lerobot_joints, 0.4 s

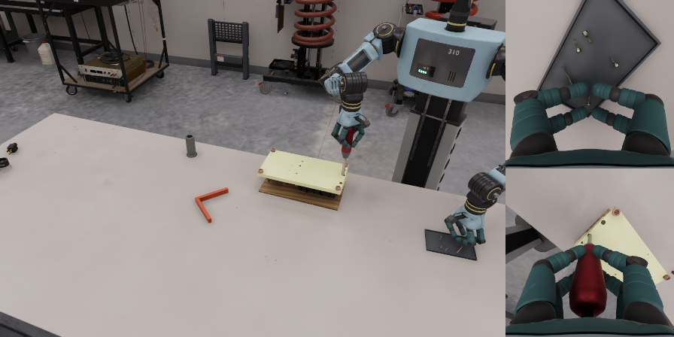R joints 56 21 -44 87 56 -115 70, 514 -125 233, -2 4 -100, 91 -42 -4, 7, tips 19 -12 128, 19 10 127, -19 10 128, -19 -12 128. L joints 49 52 -75 84 67 -68 91, 477 302 14, 2 -1 -100, -52 -85 0, 4, tips 19 10 109, 19 -10 109, -19 -10 109, -19 10 109. Torso joints 739. Base. Camera 1567 343 929, -62 -52 -59, -65 76 0
{"right_j1.pos": 56.2, "right_j2.pos": 20.6, "right_j3.pos": -43.9, "right_j4.pos": 86.9, "right_j5.pos": 55.6, "right_j6.pos": -115.1, "right_j7.pos": 70.2, "right_grip.pos": 6, "right_thumb_x.pos": 18.6, "right_thumb_y.pos": -12.5, "right_thumb_z.pos": 128.0, "right_index_x.pos": 18.6, "right_index_y.pos": 10.5, "right_index_z.pos": 127.5, "right_middle_x.pos": -18.6, "right_middle_y.pos": 10.3, "right_middle_z.pos": 127.7, "right_ring_x.pos": -18.6, "right_ring_y.pos": -11.5, "right_ring_z.pos": 127.8, "left_j1.pos": 49.5, "left_j2.pos": 52.2, "left_j3.pos": -75.2, "left_j4.pos": 84.3, "left_j5.pos": 66.9, "left_j6.pos": -68.4, "left_j7.pos": 91.3, "left_grip.pos": 3, "left_thumb_x.pos": 18.6, "left_thumb_y.pos": 10.1, "left_thumb_z.pos": 108.9, "left_index_x.pos": 18.6, "left_index_y.pos": -10.0, "left_index_z.pos": 109.0, "left_middle_x.pos": -18.6, "left_middle_y.pos": -10.5, "left_middle_z.pos": 109.0, "left_ring_x.pos": -18.6, "left_ring_y.pos": 10.2, "left_ring_z.pos": 109.0, "t1.pos": 738.6, "forward.pos": 0.0, "left.pos": 0.0, "turn_left.pos": 0.0}

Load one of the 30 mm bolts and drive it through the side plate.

{"right_j1.pos": 56.4, "right_j2.pos": 20.9, "right_j3.pos": -43.7, "right_j4.pos": 87.1, "right_j5.pos": 55.8, "right_j6.pos": -115.4, "right_j7.pos": 70.0, "right_grip.pos": 0, "right_thumb_x.pos": 17.8, "right_thumb_y.pos": -7.5, "right_thumb_z.pos": 126.2, "right_index_x.pos": 20.6, "right_index_y.pos": 0.4, "right_index_z.pos": 122.6, "right_middle_x.pos": -15.6, "right_middle_y.pos": 2.3, "right_middle_z.pos": 124.7, "right_ring_x.pos": -16.6, "right_ring_y.pos": -0.3, "right_ring_z.pos": 122.6, "left_j1.pos": 49.5, "left_j2.pos": 52.2, "left_j3.pos": -75.2, "left_j4.pos": 84.4, "left_j5.pos": 66.9, "left_j6.pos": -68.4, "left_j7.pos": 91.3, "left_grip.pos": 3, "left_thumb_x.pos": 18.6, "left_thumb_y.pos": 9.9, "left_thumb_z.pos": 109.3, "left_index_x.pos": 18.6, "left_index_y.pos": -10.1, "left_index_z.pos": 108.9, "left_middle_x.pos": -18.6, "left_middle_y.pos": -10.4, "left_middle_z.pos": 109.2, "left_ring_x.pos": -18.6, "left_ring_y.pos": 11.0, "left_ring_z.pos": 109.1, "t1.pos": 738.6, "forward.pos": 0.0, "left.pos": -0.1, "turn_left.pos": 0.0}
